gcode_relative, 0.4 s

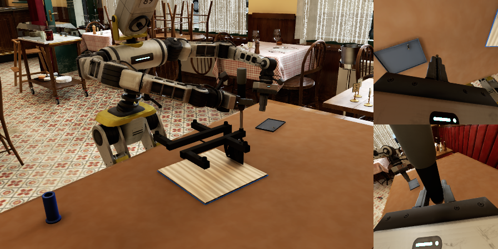R 595 95 273, 22 94 -25, 97 -23 0, 29. L 432 432 115, 8 -29 -95, -32 -91 25, 2. Base. Camera 1386 -926 690, -69 63 -37, 69 73 -4

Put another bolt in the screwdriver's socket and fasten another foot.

T1 G91 G1 X0.0 Y0.0 Z0.0 A0.0 B0.0 C0.0 S0.0
T2 G91 G1 X5.6 Y-61.8 Z25.6 A-5.0 B-6.7 C-10.3 S0.0
